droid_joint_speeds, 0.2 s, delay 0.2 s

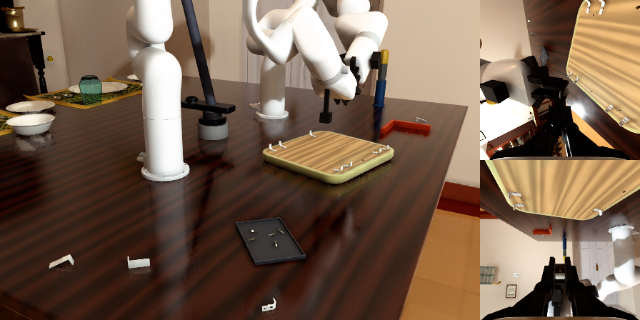R joints 54 -3 -33 140 77 50 53, 429 -35 186, 0 82 -57, -100 0 -1, 14. L joints 112 -52 -85 144 1 17 -164, 436 21 210, 0 -83 -56, 2 56 -83, 0. Camera 766 -1201 454, -45 82 -35, 88 48 0

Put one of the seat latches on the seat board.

[0.00, 0.00, 0.00, 0.00, 0.00, 0.00, 0.00, 0.64, 0.00, 0.00, 0.00, 0.00, 0.00, 0.00, 0.00, 1.00]
